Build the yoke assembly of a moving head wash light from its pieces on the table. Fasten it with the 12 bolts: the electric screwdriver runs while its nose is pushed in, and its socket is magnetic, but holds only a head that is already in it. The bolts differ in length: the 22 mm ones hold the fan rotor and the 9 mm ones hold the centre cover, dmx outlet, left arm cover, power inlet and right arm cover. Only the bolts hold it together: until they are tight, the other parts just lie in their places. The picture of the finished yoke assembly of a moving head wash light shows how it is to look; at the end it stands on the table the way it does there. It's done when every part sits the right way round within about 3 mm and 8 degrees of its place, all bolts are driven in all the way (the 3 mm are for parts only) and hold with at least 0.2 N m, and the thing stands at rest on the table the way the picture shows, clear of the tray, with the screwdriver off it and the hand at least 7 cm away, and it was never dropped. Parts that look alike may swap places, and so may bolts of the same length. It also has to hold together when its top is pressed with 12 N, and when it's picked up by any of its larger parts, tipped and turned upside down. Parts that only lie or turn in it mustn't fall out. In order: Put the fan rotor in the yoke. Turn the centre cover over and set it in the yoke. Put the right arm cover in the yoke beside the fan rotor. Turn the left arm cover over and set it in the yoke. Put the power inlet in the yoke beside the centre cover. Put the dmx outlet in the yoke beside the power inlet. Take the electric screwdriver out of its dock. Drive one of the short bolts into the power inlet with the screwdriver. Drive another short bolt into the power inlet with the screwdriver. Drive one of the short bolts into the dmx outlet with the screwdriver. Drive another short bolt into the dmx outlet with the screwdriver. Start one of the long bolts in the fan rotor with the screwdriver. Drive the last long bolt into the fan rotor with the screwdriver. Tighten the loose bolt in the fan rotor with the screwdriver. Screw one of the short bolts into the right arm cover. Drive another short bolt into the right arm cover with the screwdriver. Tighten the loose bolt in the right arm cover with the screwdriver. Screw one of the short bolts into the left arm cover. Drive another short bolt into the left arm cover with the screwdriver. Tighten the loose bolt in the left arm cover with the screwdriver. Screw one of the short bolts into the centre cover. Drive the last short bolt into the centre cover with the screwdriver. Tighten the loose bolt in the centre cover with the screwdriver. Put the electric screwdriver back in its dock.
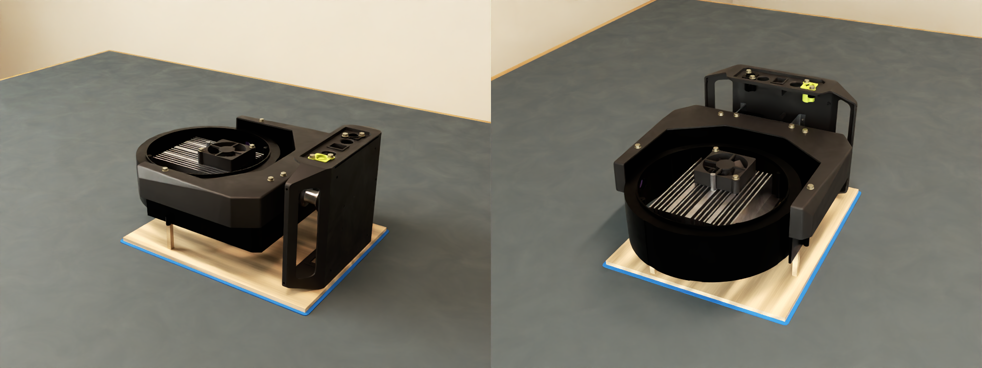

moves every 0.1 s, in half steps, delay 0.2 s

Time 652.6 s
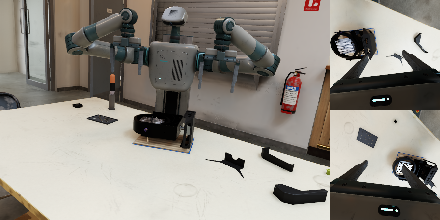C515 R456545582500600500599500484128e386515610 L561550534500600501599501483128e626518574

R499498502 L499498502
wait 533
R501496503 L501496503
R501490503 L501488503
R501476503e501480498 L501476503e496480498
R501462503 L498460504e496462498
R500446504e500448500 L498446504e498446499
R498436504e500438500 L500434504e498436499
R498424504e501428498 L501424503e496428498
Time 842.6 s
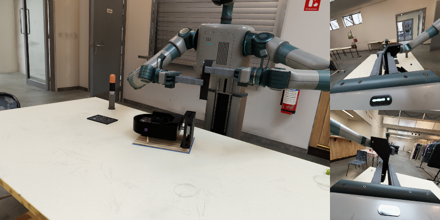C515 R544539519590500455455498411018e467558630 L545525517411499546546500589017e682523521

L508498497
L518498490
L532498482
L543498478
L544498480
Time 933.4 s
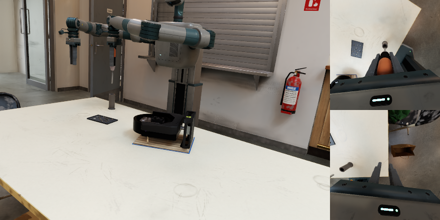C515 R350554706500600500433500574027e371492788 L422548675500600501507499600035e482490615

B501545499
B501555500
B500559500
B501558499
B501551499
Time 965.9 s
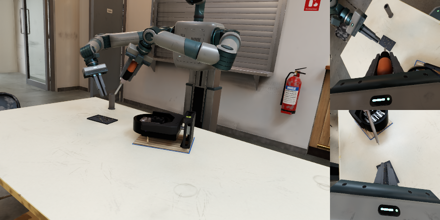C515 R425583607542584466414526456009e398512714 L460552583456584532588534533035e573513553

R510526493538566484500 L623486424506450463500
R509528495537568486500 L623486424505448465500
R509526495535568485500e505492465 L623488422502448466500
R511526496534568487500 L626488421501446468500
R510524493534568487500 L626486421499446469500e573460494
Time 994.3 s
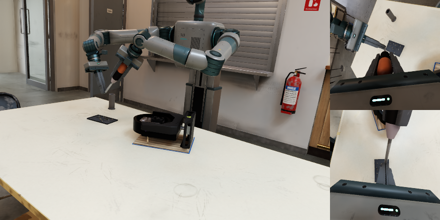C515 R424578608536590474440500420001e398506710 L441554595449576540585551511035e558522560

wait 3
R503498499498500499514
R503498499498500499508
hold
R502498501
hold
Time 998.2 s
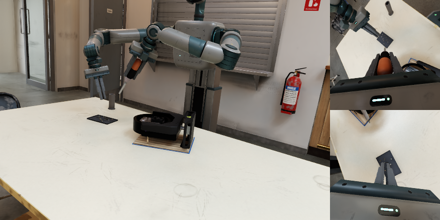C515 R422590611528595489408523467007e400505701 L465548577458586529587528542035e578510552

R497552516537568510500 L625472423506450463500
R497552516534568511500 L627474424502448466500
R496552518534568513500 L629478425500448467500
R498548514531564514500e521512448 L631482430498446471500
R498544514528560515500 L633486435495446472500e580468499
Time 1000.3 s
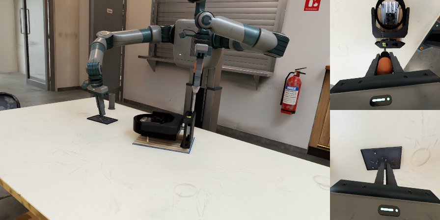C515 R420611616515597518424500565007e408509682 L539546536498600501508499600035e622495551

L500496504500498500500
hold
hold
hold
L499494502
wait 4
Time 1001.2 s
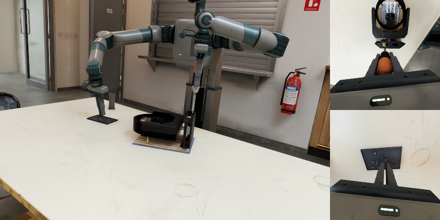C515 R420611616515597518424500565007e408509682 L539546536498600501507499600035e622495551

hold
hold
hold
hold
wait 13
R501502503
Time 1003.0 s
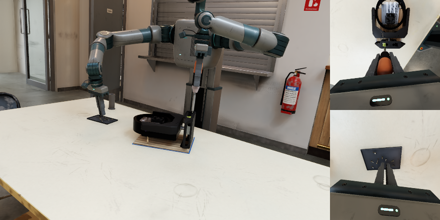C515 R420611616515597518424500565007e408509682 L539546536498600501507499600035e622495551

R501506503
R498510504498498499500
R498510504
R497510503
R499510502500498500500
R499510502
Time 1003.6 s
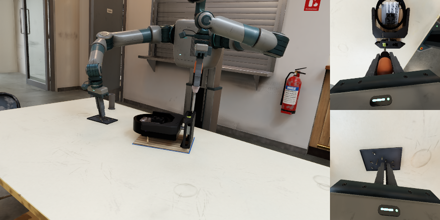C515 R420613617515597517423501564007e408511682 L539546536498600501507499600035e622495551

R501510503
R500510504
R501508503
R499506502
R500504500
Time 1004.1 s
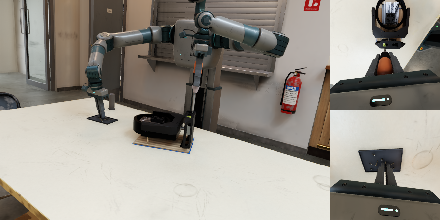C515 R420616617515597518423500563007e409512682 L539546536498600501507499600035e622495551

hold
hold
R501500503498500499493
hold
hold
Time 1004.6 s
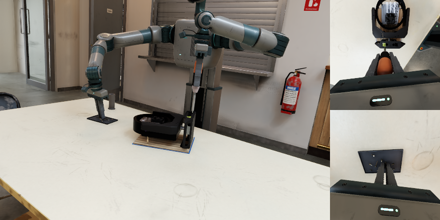C515 R420617616515597517423500563002e409513681 L539546536498600501507499600035e622495551

hold
hold
hold
hold
hold
hold
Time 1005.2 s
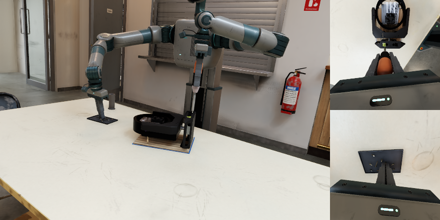C515 R420617616515597517423501563001e409513682 L539546536498600501507499600035e622495551

hold
hold
hold
hold
hold
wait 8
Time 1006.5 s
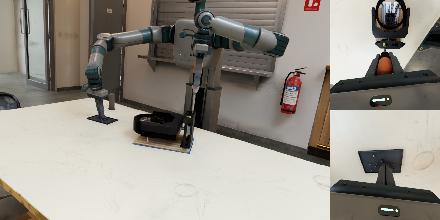C515 R420617616515597517423501563001e409513682 L539546536498600501507499600035e622495551

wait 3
L498500504
L495508506
L490516508
L488518508
L490514507
hold
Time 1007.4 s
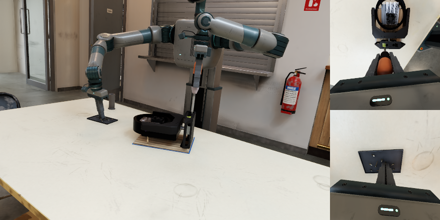C515 R420617616515597517423501563001e409513682 L538548537498600501507499600035e621497551

hold
hold
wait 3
L499498502
L498500504
L498502504
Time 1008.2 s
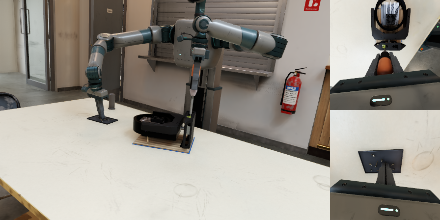C515 R420617616515597517423501563001e409513682 L537550537498600501507499600035e621497551

L500504504
L500504504
L500504504
R501498503 L501496503
hold
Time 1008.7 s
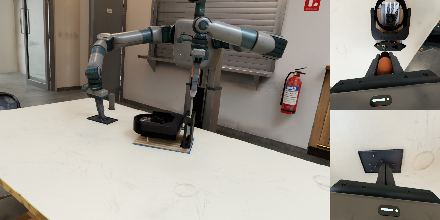C515 R420617616515597517423501563001e409513682 L537551537498600501507499600035e621498551

hold
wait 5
L500498500
L500500500
L502500501
hold
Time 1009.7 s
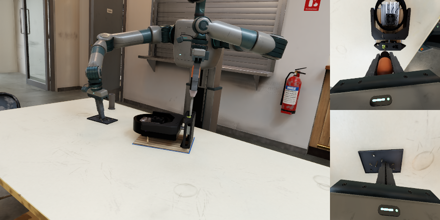C515 R420617616515597517423501563001e409513682 L537551537498600501507499600035e621498551

L502494505
hold
L498494505
hold
L499496502
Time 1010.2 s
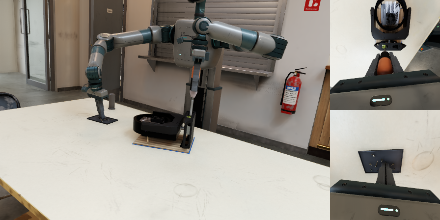C515 R420617616515597517423501563001e409513682 L537551537498600501507499600035e621498551

hold
L501496503
L500496504
hold
hold
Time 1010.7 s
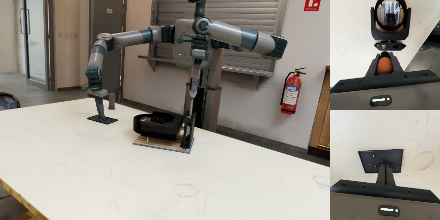C515 R420617616515597517423501563001e409513682 L537551537498600501507499600035e621498551

hold
hold
hold
hold
L501498503
L501500503
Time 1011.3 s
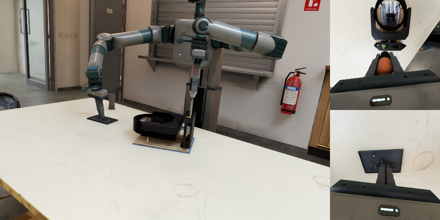C515 R420617616515597517423501563001e409513682 L537551537498600501507499600035e621498551

L501502503
L501502503
hold
L501496503
hold
hold
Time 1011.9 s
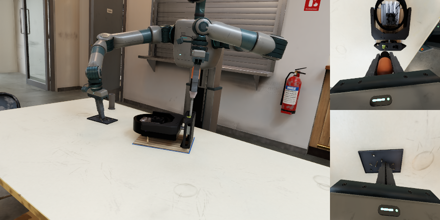C515 R420617616515597517423501563001e409513682 L537552537498600501507499600035e621498551

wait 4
L498500504
L498504504
L501508503
L501510503
hold
L500506504
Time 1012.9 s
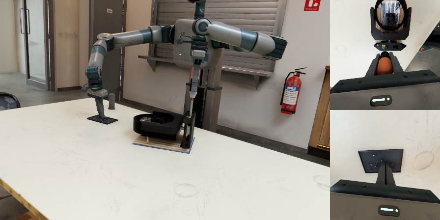C515 R420617616515597517423501563001e409513682 L537552537498600501507499600035e621499551

hold
L498506504
L499506502
hold
L501508503
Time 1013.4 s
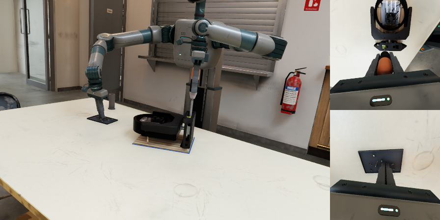C515 R420617616515597517423501563001e409513682 L537553537499600501507500600035e620499551

L502508505
hold
L500506504
hold
hold
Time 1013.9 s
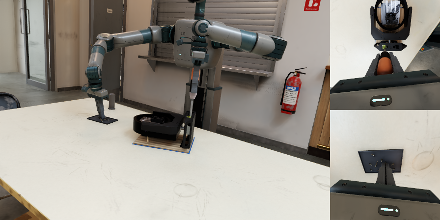C515 R420617616515597517423501563001e409513682 L537553537498600500507500600035e621499551

L500508504
hold
hold
hold
L500508504
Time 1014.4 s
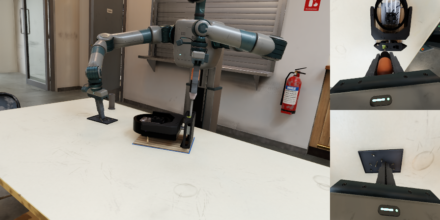C515 R420617616515597517423501563001e409513682 L537554537499600501507500600035e621499551

hold
hold
hold
L501508503
hold
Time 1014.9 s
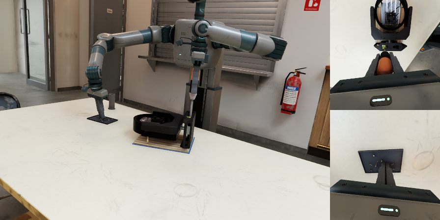C515 R420617616515597517423501563001e409513682 L537554537499600500507500600035e621499551

hold
L500508504
hold
hold
hold
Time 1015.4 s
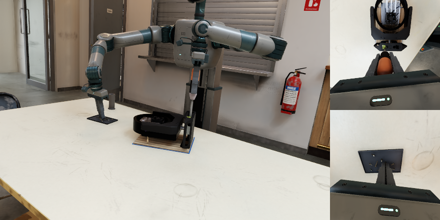C515 R420617617515597517423501563001e409513682 L537554537499600501507499600035e621499551

hold
hold
hold
hold
Le487564505
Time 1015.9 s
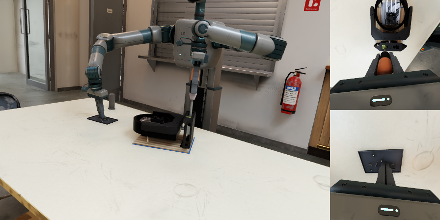C515 R420617616515597517423501563001e409513682 L537554537499600501507500600035e621499551

R499496502 L501506503
R500484500 L501500503e490540502
R500470500 L502490501
R500454500498494499500 L501478503e502474496
R502448501495488498500 L500468504
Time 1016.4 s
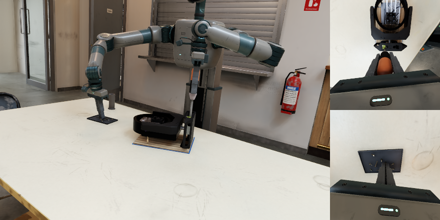C515 R420616616515597517423501563001e409512682 L537554537499600501507499600035e619505551

R503448499487472494500 L495460506501502503500
R506452496480456491500 L485456513503500503500e487468494
R508456493473442488500 L468472523504500506500e478470495
R508456488468436488500 L445486534507500510500
R507452485466434487500 L417496552509500513500
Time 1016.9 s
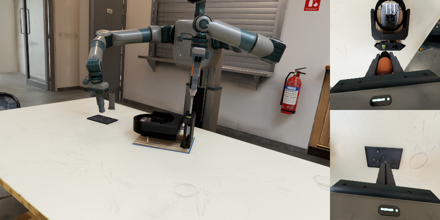C515 R420606615516598512413508548001e405506687 L536548538497600502507498600035e619499551

R506454487466432489500 L395502567514500517500
R508450486465432491500 L380498575515500520500
R508450488466432493500 L375496577516500523500e424520494
R508450488465432495500 L377496578516500523500
R507448490464432497500 L377496576516500523500
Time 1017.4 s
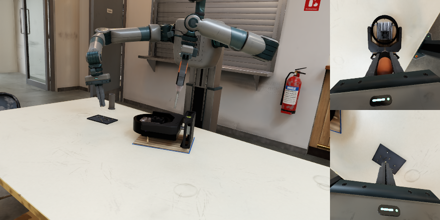C515 R422596612521598497402521498001e401503697 L516548549487599511508490599035e606502549

R509446491463432499500 L377496578518500524500
R509448491462434500500 L377496578517500525500
R511452490462438500500 L378498579515500525500
R509454491464444501500e495498526 L381496578515500525500
R508462493471452502500 L383496579516500523500
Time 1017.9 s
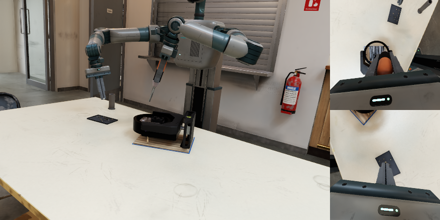C515 R423585610527595483417514447001e399503705 L490548565471593523510479597035e590508550

R505468494475460502500 L383496574518500524500
R504478495484472501500 L383498574518500524500
R504484495489480500500 L384496570516500523500
R503490497494490499500 L392496568514500522500
L405498560511498518500
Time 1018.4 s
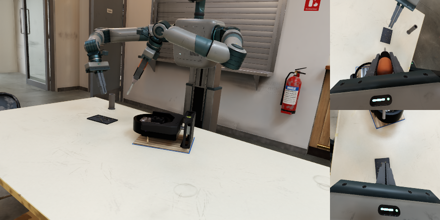C515 R424579608533591475437501422001e398503709 L465548581457584534515469594035e574515554

L425508549509498515500
L443518538
L464522525502500505500
L478520514501500503500
L490510507
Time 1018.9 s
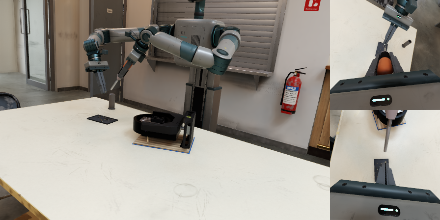C515 R424578608534590474440500420001e398503710 L447550593449576540518464592035e563520559

L498502504
hold
hold
R502496501
hold
